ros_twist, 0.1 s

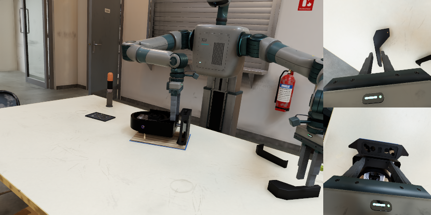R 536 49 124, -2 3 -100, 91 41 0, 91. L 636 639 70, 0 -1 -100, -64 -77 1, 31. Base. Camera 1547 690 475, -79 -56 -26, -60 80 8

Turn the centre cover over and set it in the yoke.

right_twist: {linear: {x: -0.003, y: -0.002, z: -0.010}, angular: {x: 0.00, y: 0.00, z: 0.00}}
right_gripper: {position: 0.085}
left_twist: {linear: {x: 0.000, y: 0.000, z: 0.000}, angular: {x: 0.00, y: 0.00, z: 0.00}}
left_gripper: {position: 0.031}
cmd_vel: {linear: {x: 0.000, y: 0.000}, angular: {z: 0.00}}
